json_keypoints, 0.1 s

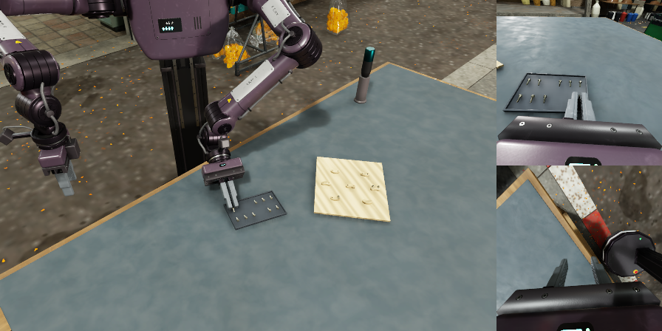R 504 -332 155, 0 0 -100, -100 0 0, 44. L 528 52 18, 87 8 -49, 9 -100 0, 6. Base. Camera 1271 -79 772, -75 18 -64, 24 97 -1
{"right": {"points": [503.8, -331.9, 275.5, 535.9, -331.6, 155.5, 471.9, -331.5, 155.5]}, "left": {"points": [424.3, 41.9, 76.6, 529.5, 38.7, 17.6, 527.1, 64.7, 17.6]}, "base": [0.0, 0.0, 0.000]}

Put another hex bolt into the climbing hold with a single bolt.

{"right": {"points": [503.9, -331.8, 275.4, 536.0, -331.6, 155.5, 472.1, -331.5, 155.4]}, "left": {"points": [424.4, 41.5, 81.0, 529.3, 41.2, 21.8, 527.4, 61.1, 21.8]}}
